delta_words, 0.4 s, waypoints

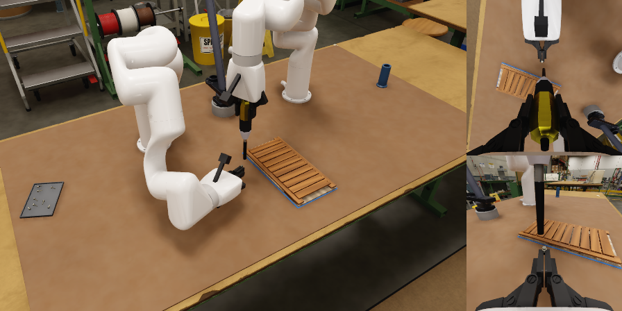R 8 814 901, 56 18 81, 82 0 -57, 2. L 31 605 941, -1 100 2, -83 -2 56, 33. Camera 900, 0 64 77, 100 1 0

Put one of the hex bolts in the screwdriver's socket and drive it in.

R right 6 down 1 away 14 close 2 L right 1 up 1 ccw 14 close 33
